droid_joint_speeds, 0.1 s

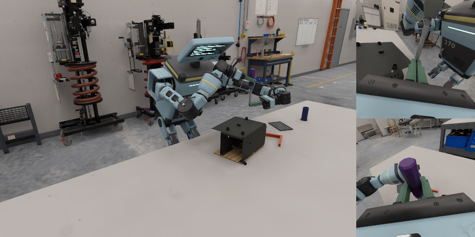R joints 102 4 -49 110 -136 75 30, 513 133 372, 54 76 -37, 82 -58 0, 27. L joints 98 40 -65 75 -27 89 -85, 513 135 224, -47 -87 -14, -88 47 0, 2. Torso joints 358. Base. Camera 1352 -924 624, -79 50 -35, 54 84 -4

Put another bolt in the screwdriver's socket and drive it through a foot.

[0.00, 0.00, 0.00, 0.00, 0.00, 0.00, 0.00, 1.00, 0.00, 0.00, 0.00, 0.00, 0.00, 0.00, 0.00, 0.97, 0.000, 0.000, 0.000, 0.00]
